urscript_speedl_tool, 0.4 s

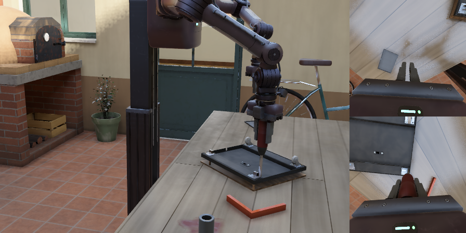R 301 426 1320, 0 100 1, 68 0 -73, 35. L 396 390 1947, 0 100 0, -84 0 -55, 9. Base. Camera 1367, 0 26 97, 100 -1 0

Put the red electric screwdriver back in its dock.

speedl(in_tool([0.016, -0.020, -0.058, 0.00, 0.00, 0.00]), a=5) # right
rq_move(254) # right
speedl(in_tool([0.002, 0.000, 0.000, 0.00, 0.00, 0.00]), a=5) # left
rq_move(233) # left
set_base([0.000, 0.000, 0.000])
